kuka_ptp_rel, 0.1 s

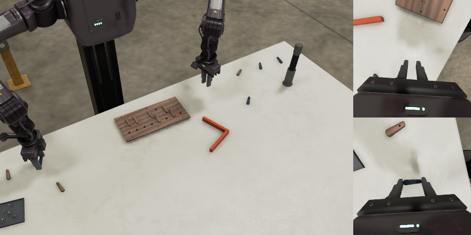R joints 73 80 -95 97 -68 -5 42, 399 -443 42, 0 1 -100, -90 43 0, 50. L joints 99 72 -117 115 -72 -5 52, 390 326 91, 0 0 -100, -98 -18 0, 21. Torso joints 715. Base. Camera 1348 -391 1148, -58 34 -74, 51 86 0

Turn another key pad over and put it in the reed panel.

R: PTP_REL {A1 -0.43, A2 1.28, A3 1.05, A4 2.18, A5 1.86, A6 3.52, A7 0.37}
R: GRIP(40.2)
L: PTP_REL {A1 -0.01, A2 -0.07, A3 0.01, A4 -0.05, A5 -0.01, A6 0.03, A7 0.02}
